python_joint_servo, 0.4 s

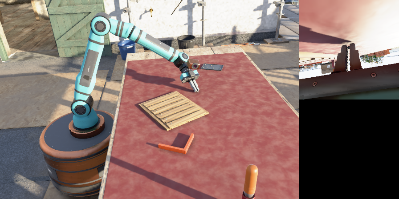R joints -1 18 107 -65 53 108, 838 -149 17, 33 -72 -61, 91 42 -1, 6. Base. Camera 610 -1668 832, -4 87 -49, 100 0 -8
arm.servo_j([-0.013, 0.311, 1.863, -1.142, 0.918, 1.881])
arm.gripper.move(0.006)
base.move(0.000, 0.000, 0.000)

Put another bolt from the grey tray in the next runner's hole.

arm.servo_j([0.070, 0.200, 1.884, -0.896, 0.862, 1.598])
arm.gripper.move(0.000)
